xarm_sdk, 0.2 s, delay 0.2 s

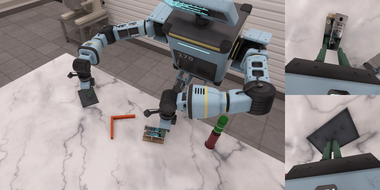R 548 -435 28, 0 0 -100, -76 -65 0, 8. L 533 67 69, 0 -1 -100, -91 -41 0, 35. Base. Camera 989 261 798, -58 -40 -71, -58 81 1
right.set_servo_cartesian([547.7, -435.4, 28.4, -180.0, -0.2, -49.4])
right.set_gripper_position(60)
left.set_servo_cartesian([532.9, 66.8, 68.6, 179.7, -0.5, -65.6])
left.set_gripper_position(269)
base.move(0.0, 0.0, 0.0)

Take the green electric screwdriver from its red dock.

right.set_gripper_position(69)
left.set_servo_cartesian([532.9, 67.5, 77.8, 179.7, -0.6, -65.6])
